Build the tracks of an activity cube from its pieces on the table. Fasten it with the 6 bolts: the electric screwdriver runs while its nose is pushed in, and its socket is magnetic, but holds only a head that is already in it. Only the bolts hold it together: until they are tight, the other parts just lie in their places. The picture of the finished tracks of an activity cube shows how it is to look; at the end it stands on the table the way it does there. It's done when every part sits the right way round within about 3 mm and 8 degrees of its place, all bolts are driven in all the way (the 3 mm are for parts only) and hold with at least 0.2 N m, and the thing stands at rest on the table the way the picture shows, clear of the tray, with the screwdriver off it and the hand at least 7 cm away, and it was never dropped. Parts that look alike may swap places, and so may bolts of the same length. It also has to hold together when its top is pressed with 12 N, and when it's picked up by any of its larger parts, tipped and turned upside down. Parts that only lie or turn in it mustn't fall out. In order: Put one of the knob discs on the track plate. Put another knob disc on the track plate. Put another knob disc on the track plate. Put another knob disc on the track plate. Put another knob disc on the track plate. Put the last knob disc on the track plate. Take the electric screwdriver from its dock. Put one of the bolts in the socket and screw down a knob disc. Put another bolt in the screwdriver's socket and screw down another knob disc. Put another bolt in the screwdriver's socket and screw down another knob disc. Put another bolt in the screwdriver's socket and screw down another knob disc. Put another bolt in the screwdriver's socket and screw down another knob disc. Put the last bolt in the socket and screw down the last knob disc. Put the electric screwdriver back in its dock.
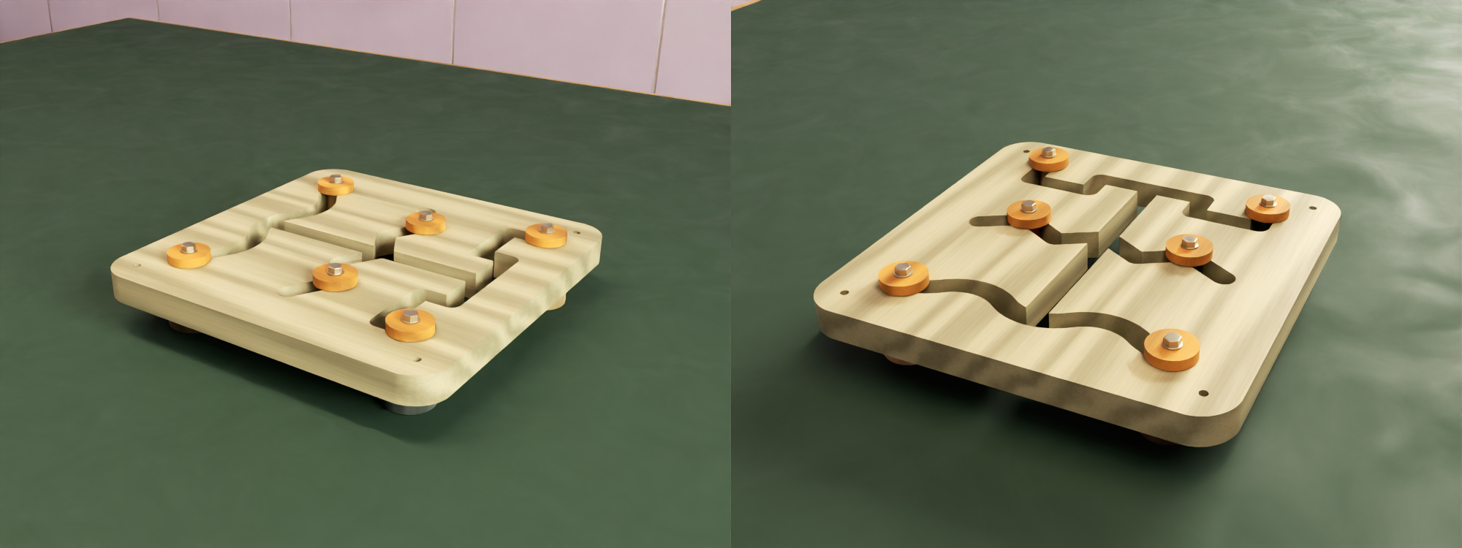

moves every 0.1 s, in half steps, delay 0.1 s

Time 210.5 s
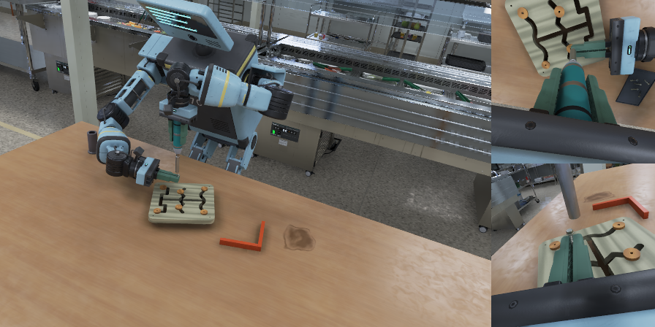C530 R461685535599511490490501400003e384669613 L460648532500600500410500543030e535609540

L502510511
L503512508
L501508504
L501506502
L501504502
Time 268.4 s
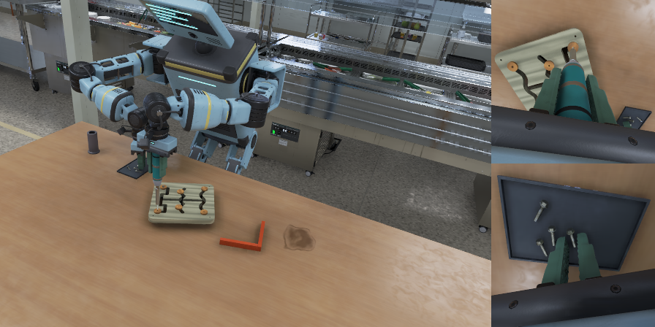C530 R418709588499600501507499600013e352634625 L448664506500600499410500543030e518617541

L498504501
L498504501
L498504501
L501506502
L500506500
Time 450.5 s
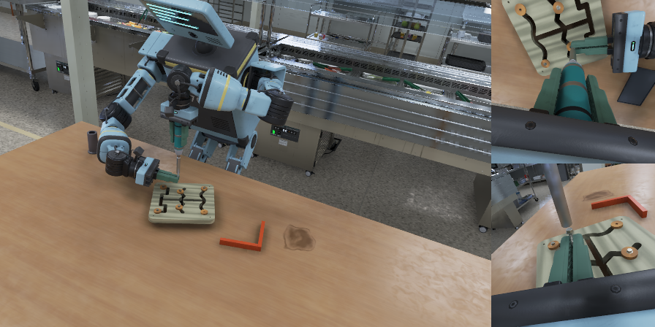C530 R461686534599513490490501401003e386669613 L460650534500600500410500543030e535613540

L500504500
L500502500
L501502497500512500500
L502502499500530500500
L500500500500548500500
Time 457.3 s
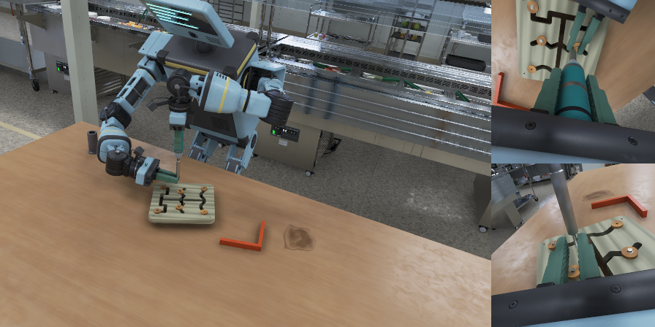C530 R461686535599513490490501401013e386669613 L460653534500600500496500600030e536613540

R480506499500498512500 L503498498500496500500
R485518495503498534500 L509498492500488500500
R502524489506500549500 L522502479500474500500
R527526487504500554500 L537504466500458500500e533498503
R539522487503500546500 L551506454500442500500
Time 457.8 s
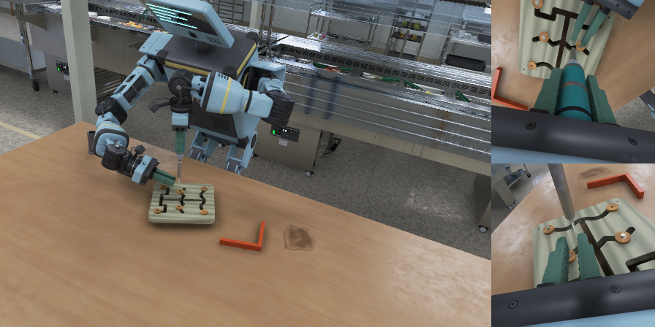C530 R459689533592538491490501400013e383658608 L463653530500600500481500598030e540613540

R531514492502500532500 L559506447500430500500
R517508496502500518500 L561510443500426500500
L563512440500424500500e546504508
L561518443500430500500
L551522454500440500500
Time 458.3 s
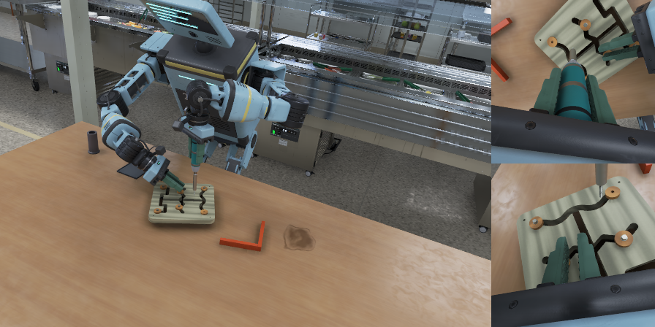C530 R465692531582557492490501400013e387652604 L479656515500600500425500566030e552615542

L534526468500456500500
L515524483498478501500
L505518497
L501508502
hold
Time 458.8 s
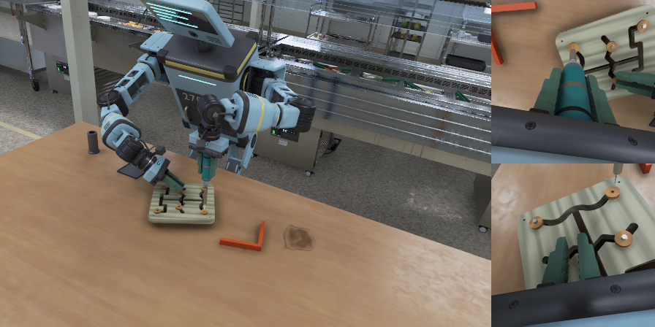C530 R465692531582557492490501400013e387653604 L486663509500600499410500543030e556618543

hold
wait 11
L501500502
L502502503
L501504504
L501504504
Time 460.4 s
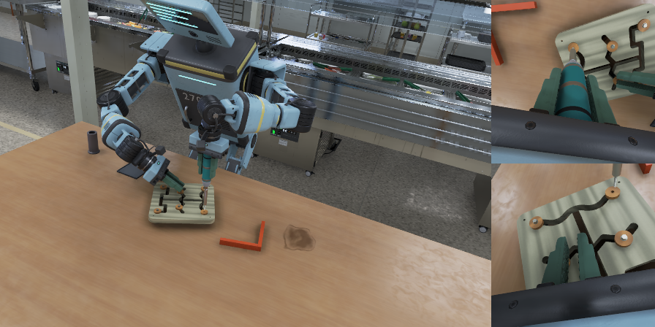C530 R465692531582557492490501400013e387653604 L486663510500600499410500543030e556618543

L499504503
L500504500
hold
L500502500
hold
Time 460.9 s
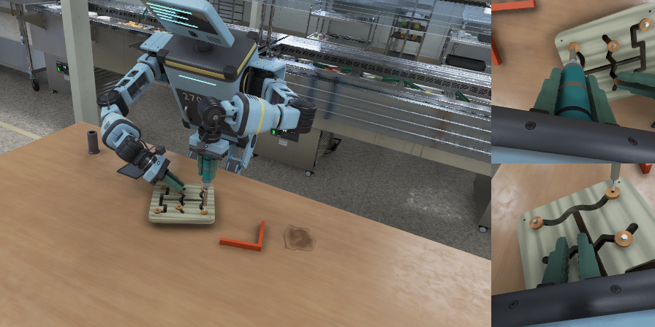C530 R465692531582557492490501400013e387653604 L486664510500600499410500543030e556619543

hold
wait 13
L498500501
L498502501
L498502501
L498502501
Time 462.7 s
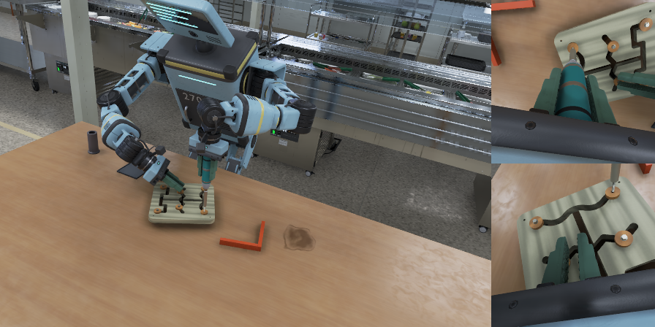C530 R465692531582557492490501400013e387653604 L486665510500600499410500543030e556619543

L499502498
L500502500
L500502500
L500504500
L500504500
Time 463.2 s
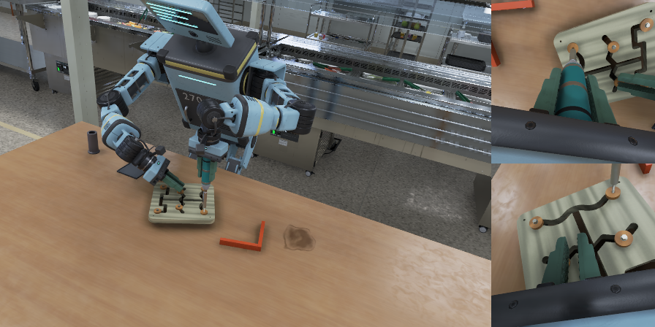C530 R465692531582557492490501400013e387653604 L486666510500600499410500543030e556620543

L501506502
L501506502
L500508500
L500508500e500496500
hold
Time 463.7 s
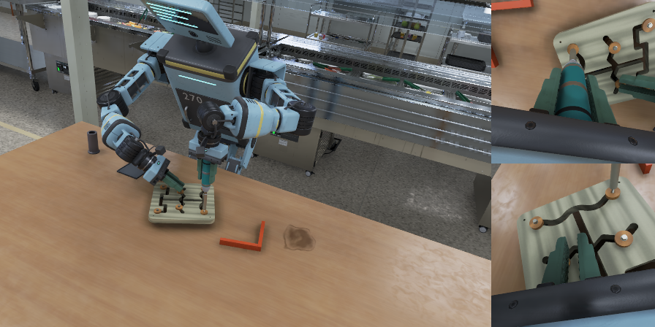C530 R465692531582557492490501400013e387653604 L486669510500600499410500543030e556620543

hold
hold
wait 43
R500500500500500500494
R507500500 L502502499
R518500498 L502506499
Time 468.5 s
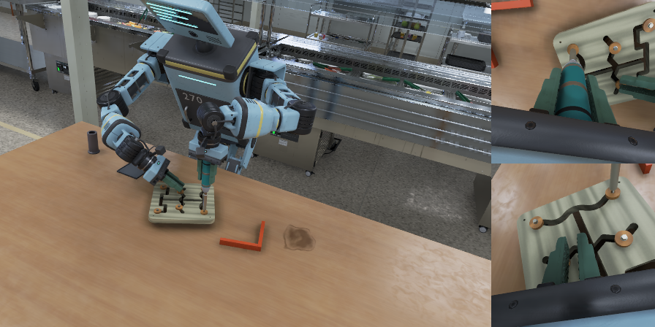C530 R465692531582557492490501400003e387653604 L486669510500600499410500543030e556620543

R527510497 L502510499
R532524498 L500512500
R525532498 L501512502
R512530497
R501524497 L503510501
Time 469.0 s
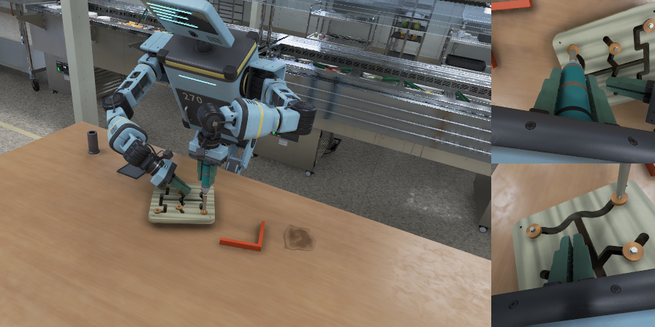C530 R471697531582557492490501400003e393655603 L486669510499600499410499543030e557620543

R500518500
R500510500 L502512499
L502512496
hold
L501510497
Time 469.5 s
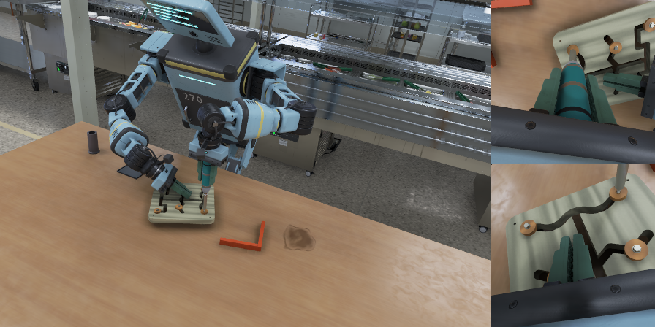C530 R472699531583556492490500400003e394656603 L486670511499600500410499543030e557620543

L501510497499500498500
L501512497
hold
hold
L501512494
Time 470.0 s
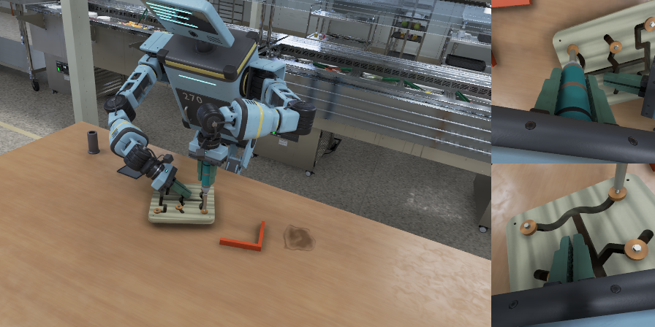C530 R471699531583556492490500400003e394656603 L486670511499600500410500543030e557621543

hold
L501514497
L502514496
L502516496
hold
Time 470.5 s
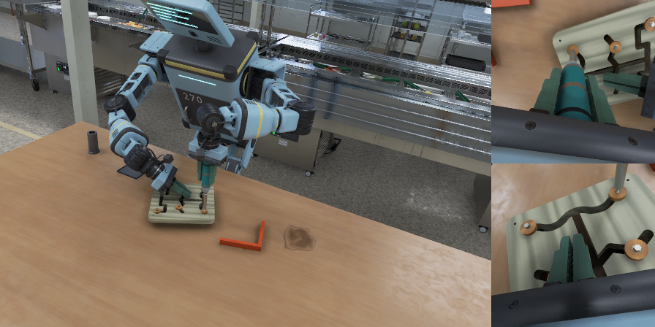C530 R471699531583556492490500400003e394656603 L486670511499600500410499543030e557621543

hold
hold
hold
hold
hold
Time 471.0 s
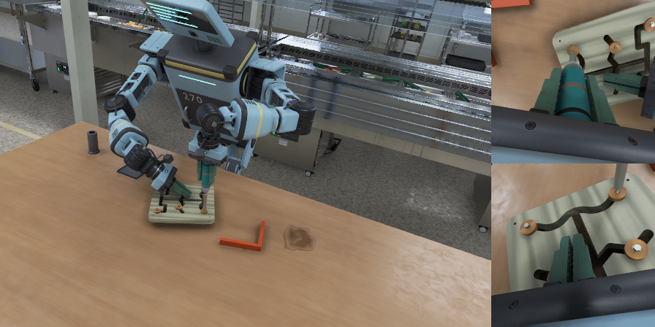C530 R471699531583556492490500400003e393656603 L486670511500600500410500543030e556621543

L503518498
hold
L501518497
hold
hold
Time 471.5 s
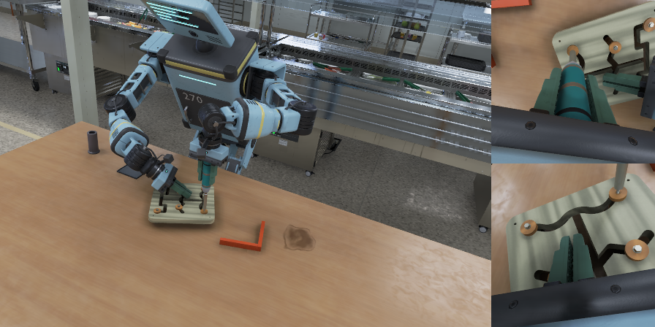C530 R472699531583556492490500400003e394656603 L486670511499600499410499543030e557621543

hold
L503520498
hold
hold
L502520496
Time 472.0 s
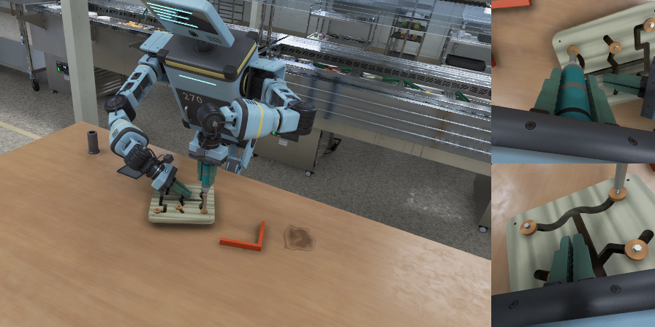C530 R471699531583556492490500400003e394656603 L486670511499600499410499543030e557621543

hold
L502522496
hold
hold
L502524499
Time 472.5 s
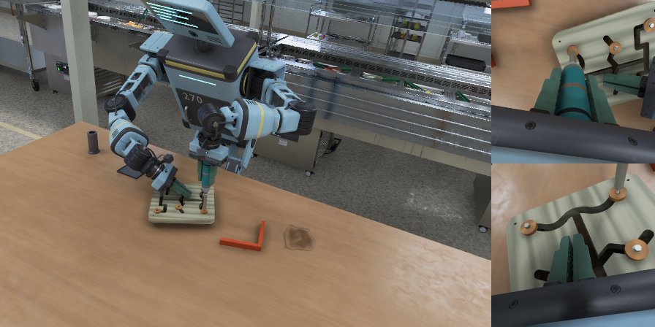C530 R472699531583556492490500400003e394656603 L486670511499600499410499543030e557621543

hold
L503524498
hold
R499510498
hold
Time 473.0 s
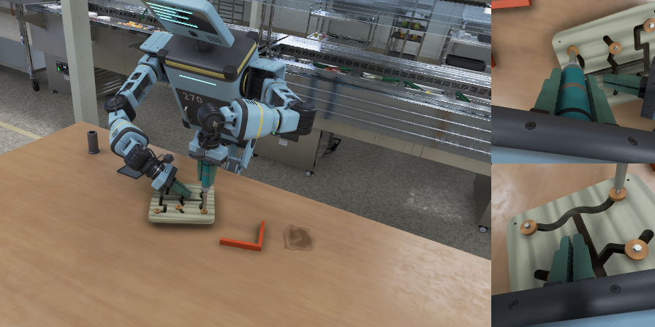C530 R472699531583556492490500400003e394656603 L486670511499600499410499543030e557621543

hold
hold
hold
hold
hold
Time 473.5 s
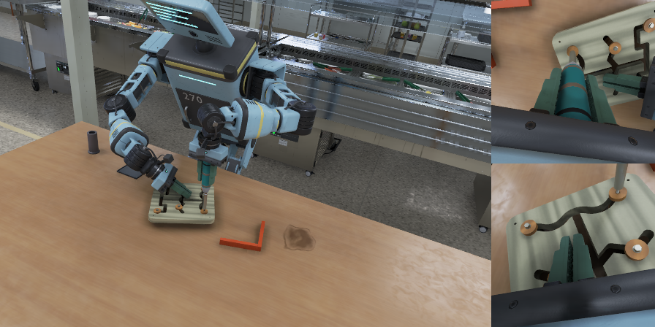C530 R472699531583556492490500400003e394656603 L486670511499600499410499543030e557621543

hold
hold
hold
hold
hold
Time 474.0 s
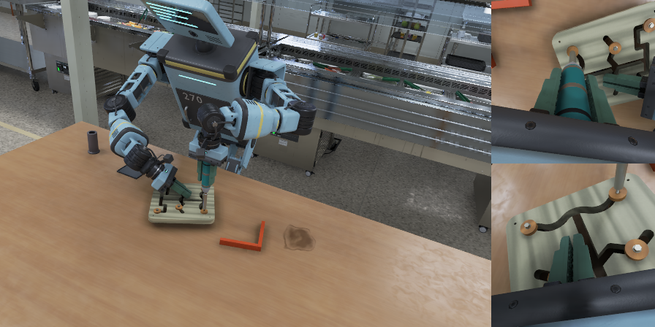C530 R472699531583556492490500400003e394656603 L486670511499600499410499543030e557621543

hold
hold
hold
hold
hold
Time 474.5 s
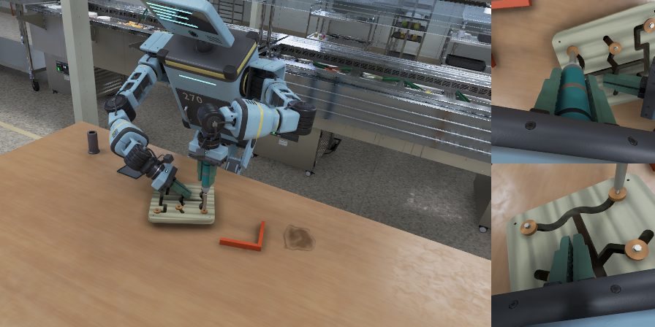C530 R472699531583556492490500400003e394656603 L486670511499600499410499543030e557621543

hold
hold
hold
hold
hold
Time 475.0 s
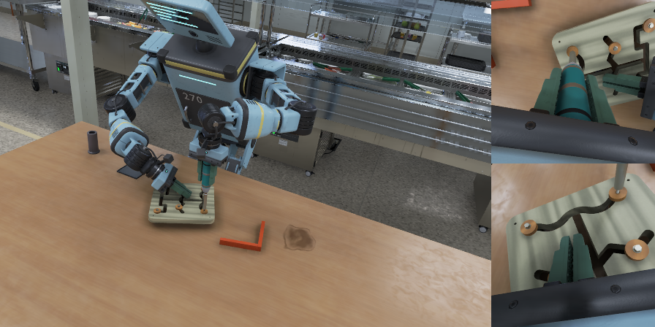C530 R472699531583556492490500400003e394656603 L486670511498600499410499543030e557621543

hold
hold
hold
hold
hold
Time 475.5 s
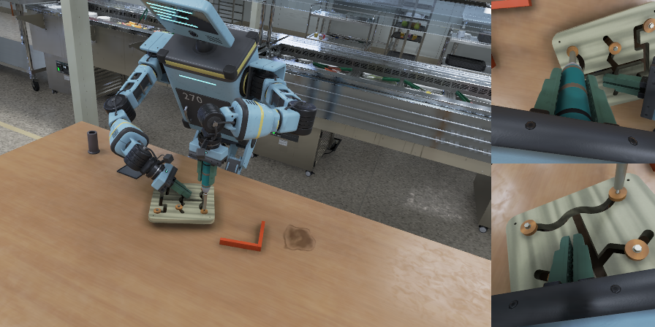C530 R472699531583556492490500400003e394656603 L486670511499600499410499543030e557621543

hold
hold
hold
hold
hold
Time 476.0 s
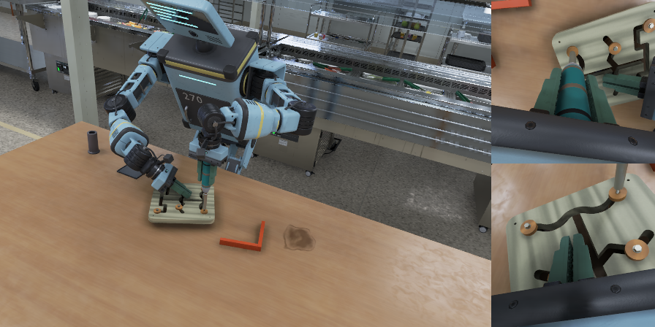C530 R472699531583556492490500400003e394656603 L486670511498600499410499543030e557621543

hold
hold
L503522498
hold
hold
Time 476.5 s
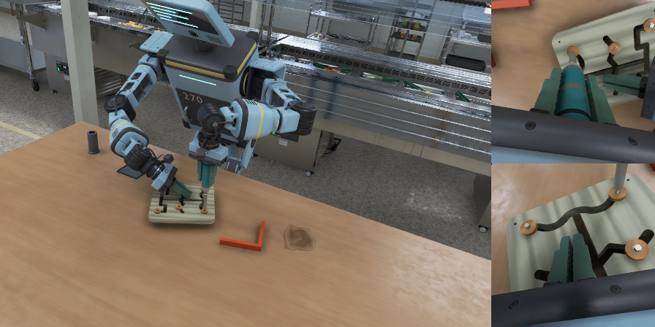C530 R472699531583556492490500400003e394656603 L486670511499600499410499543030e557621543

hold
hold
hold
hold
hold
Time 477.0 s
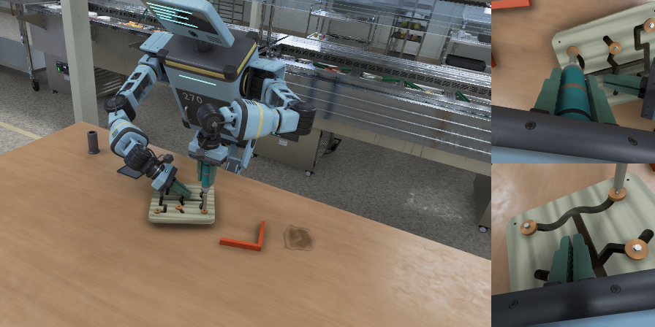C530 R471699531583556492490500400003e394656603 L486670510499600499410500543030e556621543

hold
hold
hold
hold
hold
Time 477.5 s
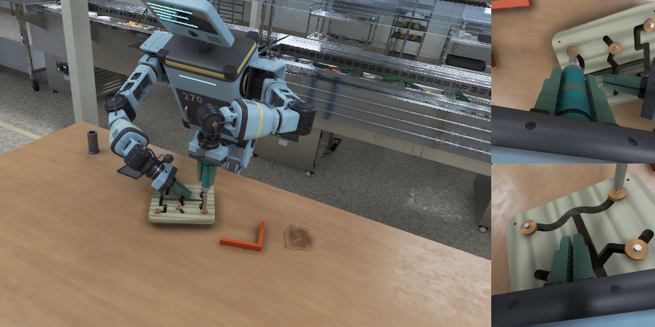C530 R472699531583556492490500400003e394656603 L486670511499600499410499543030e557621543

hold
hold
hold
hold
hold
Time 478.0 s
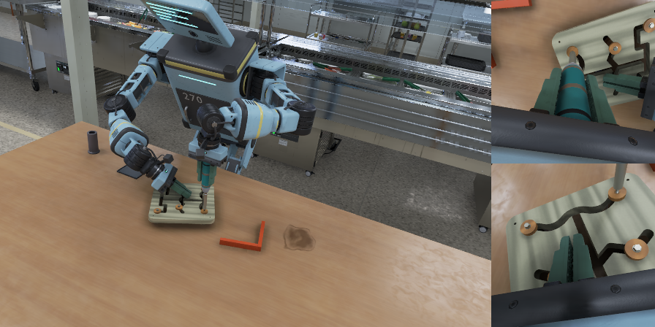C530 R472699531583556492490500400003e394656603 L486670510499600499410499543030e557621543

hold
hold
hold
hold
hold
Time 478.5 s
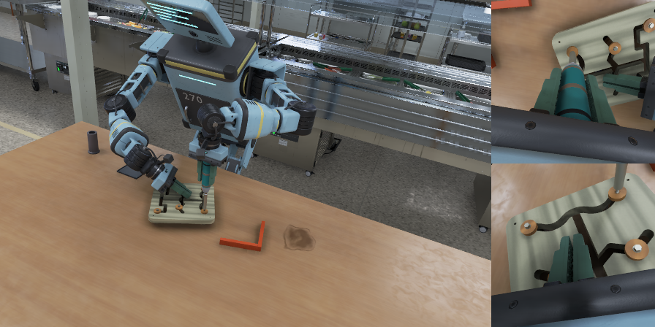C530 R472699531583556492490500400003e394656603 L486670510499600499410499543030e557621543

hold
hold
hold
hold
hold
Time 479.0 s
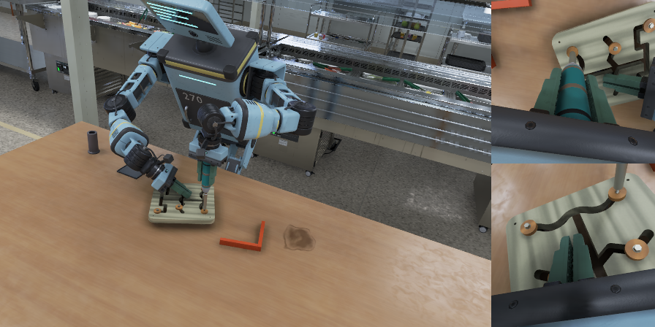C530 R472699531583556492490500400003e394656603 L486670510499600499410499543030e557621543

hold
hold
hold
hold
hold
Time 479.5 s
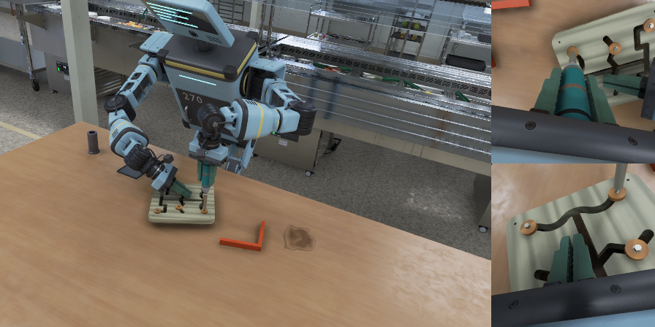C530 R472699531583556492490500400003e394656603 L486670510499600499410500543030e557621543

hold
hold
hold
hold
L503520498
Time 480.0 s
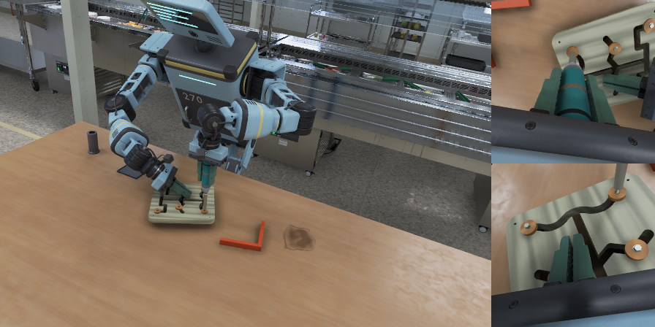C530 R472699531583556492490500400003e394656603 L486670510499600499410499543030e557621543

L503518498
L503514498
L501508497
L501504497
L501500497
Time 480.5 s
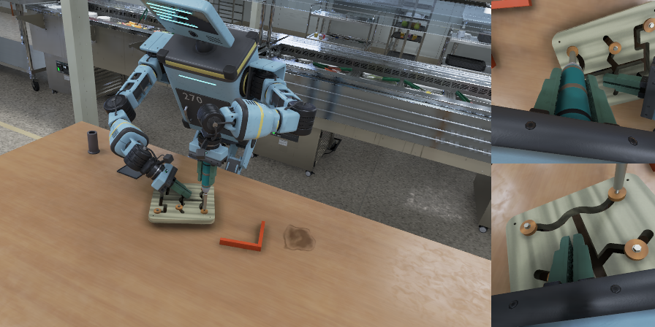C530 R472699531583556492490500400003e394656603 L486670510499600499410499543030e556621543

L501500497
L499500498
L501500497500494500500
L502500499499486498500
L500500500499476498500
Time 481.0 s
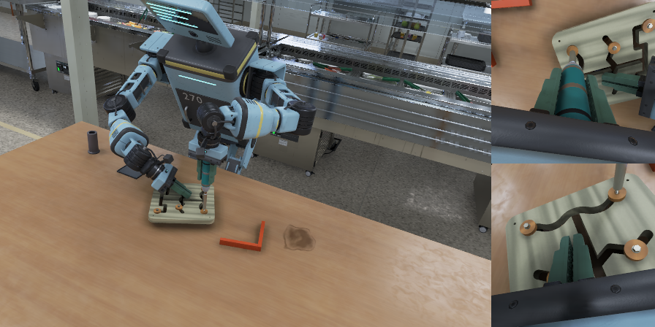C530 R472699531583556492490500400003e394656603 L485669510499600500408499540030e557620543

L500498500501468497500
L500500500501464497500
L499498498500464500500e500492500
L502498499500466500500
L502498499500466500500
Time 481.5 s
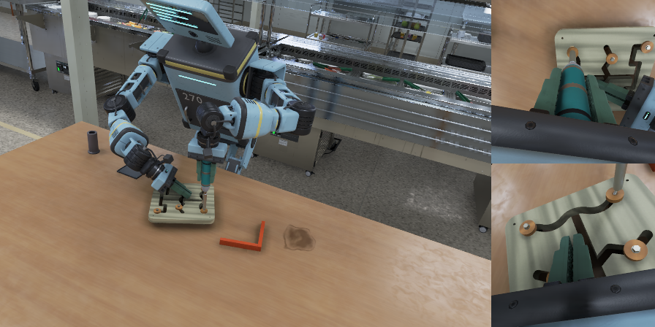C530 R472699531583556492490500400003e393657603 L486669510500600499401500511030e556620542

L500500500500464500500
L500500500501464502500
L502500499501470502500
L502500499500476500500
L500500500500486500500
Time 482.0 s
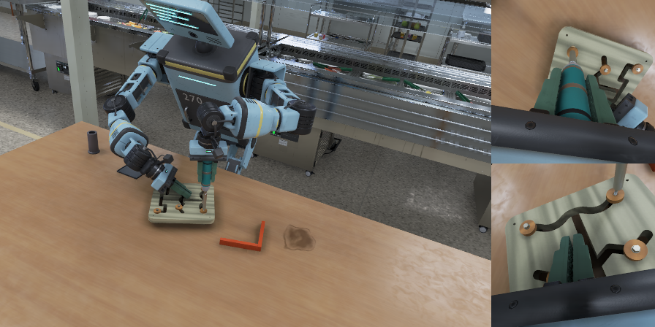C530 R472699531583556492490500400003e393657603 L486669510500600499402500480030e556620543

L500500500500494500500
hold
hold
hold
hold
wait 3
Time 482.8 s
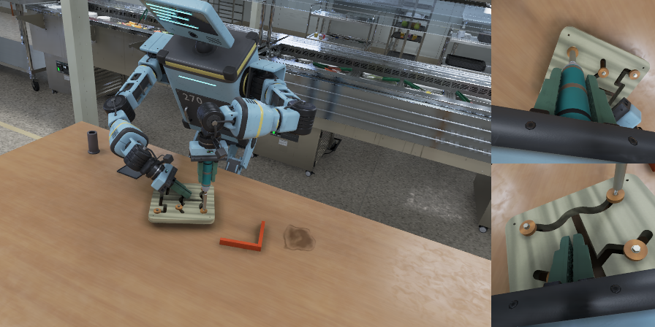C530 R472699531583556492490500400003e393657603 L486669510500600499403500475030e557620543

hold
hold
hold
hold
hold
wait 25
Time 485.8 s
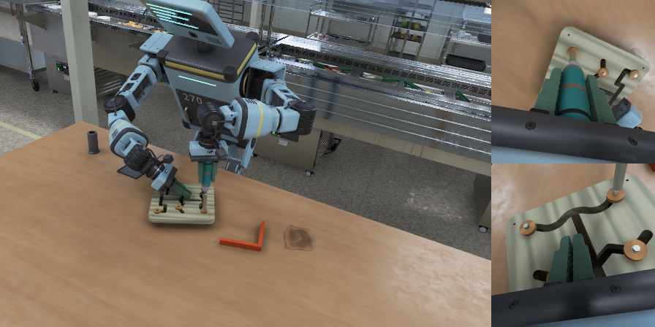C530 R472699531583556492490500400003e393657603 L486669510500600499403500475030e556620543

hold
hold
hold
hold
hold
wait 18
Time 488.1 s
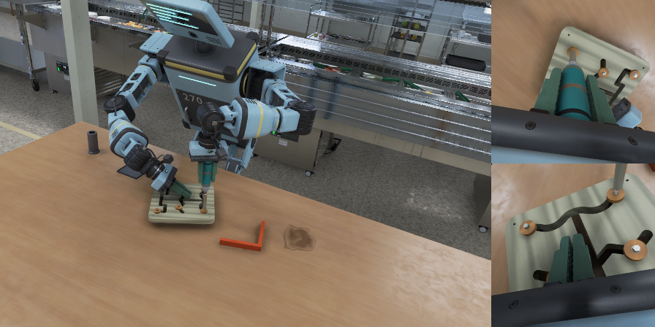C530 R472699531583556492490500400003e393657603 L486669510500600499403500475030e556620543

hold
hold
hold
L499498498
hold
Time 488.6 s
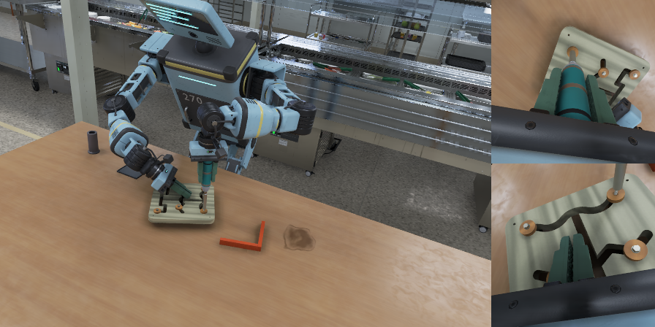C530 R472699531583556492490500400003e393657603 L486669510500600499403500475030e556620543

hold
hold
hold
hold
hold
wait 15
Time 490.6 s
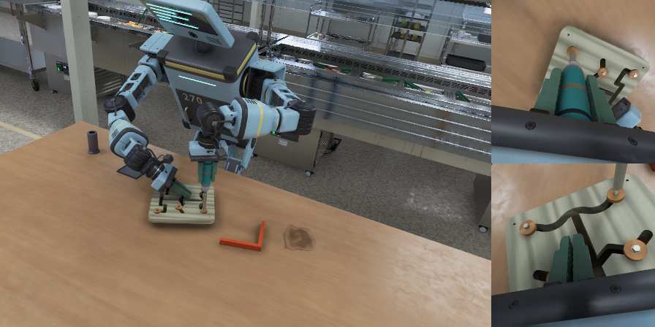C530 R472699531583556492490500400003e393657603 L486669510500600499403500475030e556620543

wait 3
L500500500
L498500501
L498500501
L498500501
L498500501
L498500501
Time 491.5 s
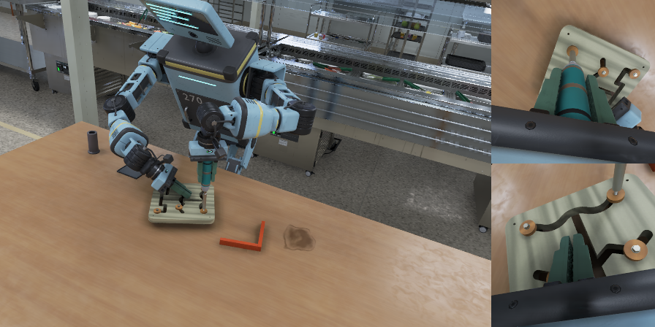C530 R472699531583556492490500400003e393657603 L486669511500600499403500475030e556620543

L498500501
hold
L500500500
hold
hold
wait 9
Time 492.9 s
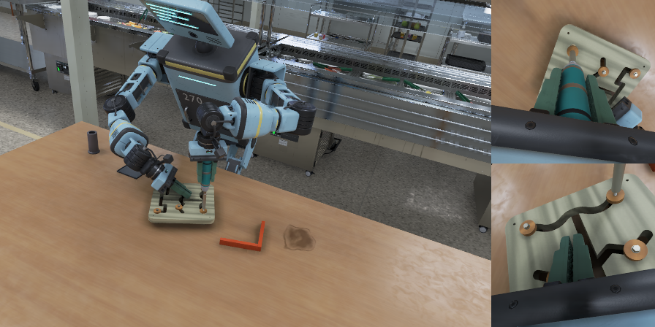C530 R472699531583556492490500400003e393657603 L486669511500600499403500475030e556620543

hold
hold
hold
hold
hold
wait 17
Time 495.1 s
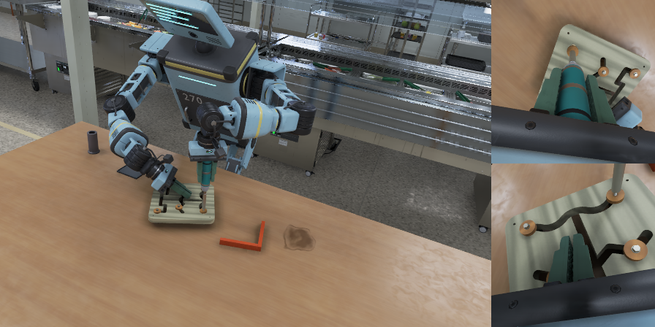C530 R472699531583556492490500400003e393657603 L486669511500600499403500475030e556620543

hold
hold
hold
hold
hold
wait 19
